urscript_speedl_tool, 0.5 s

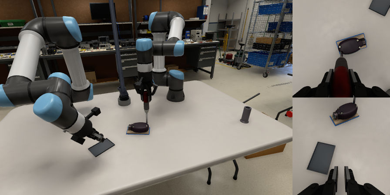R -221 443 548, 28 83 48, 86 0 -51, 12. L -14 365 781, 0 100 -1, -93 0 36, 30. Camera 581, -2 43 91, 100 4 0

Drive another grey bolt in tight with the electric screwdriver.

speedl(in_tool([0.000, 0.000, 0.000, 0.00, 0.00, 0.00]), a=5) # right
rq_move(218) # right
speedl(in_tool([0.000, 0.000, 0.002, 0.00, 0.00, 0.00]), a=5) # left
rq_move(195) # left
